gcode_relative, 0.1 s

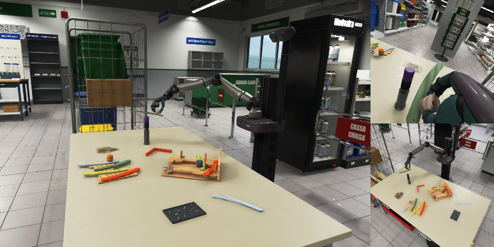R 749 -262 228, 24 30 -92, 97 -9 22, 28, tips 16 26 124, 23 69 125, 6 69 125, -10 43 56, -22 42 51. Base. Camera 1309 1610 573, -38 -90 -22, -92 38 3

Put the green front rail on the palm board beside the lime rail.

G91 G1 X1.4 Y23.4 Z2.2 A-0.3 B-0.9 C2.6 S13.0
